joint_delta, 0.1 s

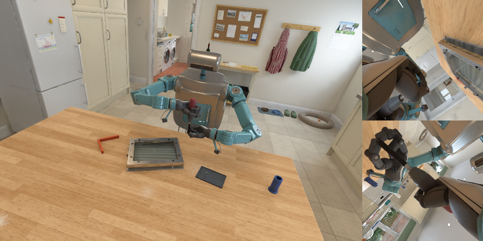R joints 97 26 -69 83 -26 50 23, 562 72 1087, 43 90 -3, -90 43 0, 0, tips 36 62 103, 20 35 71, 6 34 70. L joints 66 32 -46 89 132 -69 -155, 536 12 937, 38 -91 -14, 92 38 2, 0, tips 18 -38 106, 19 -51 108, 7 -44 70. Torso joints 171. Base. Camera 1406 153 1501, -86 -18 -48, -26 96 10

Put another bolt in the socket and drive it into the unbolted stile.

R502500498500500500503500t499503499i502512485m500510488 L494498500498497500494500t500499499i500502498m500500500
